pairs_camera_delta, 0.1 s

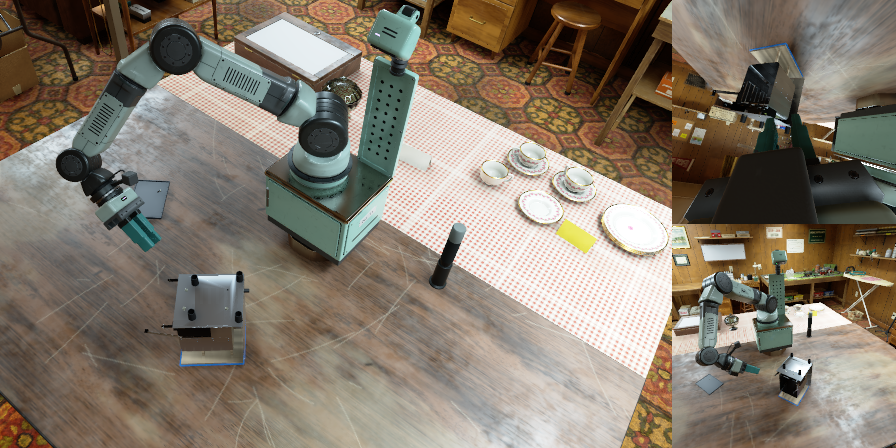R -416 39 1236, 60 76 23, 19 -41 89, 22. Camera 1198, 10 -66 -75

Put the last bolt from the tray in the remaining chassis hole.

position x=-17 y=-27 z=+41 rotation rx=+0.0 ry=-7.9 rz=+4.4
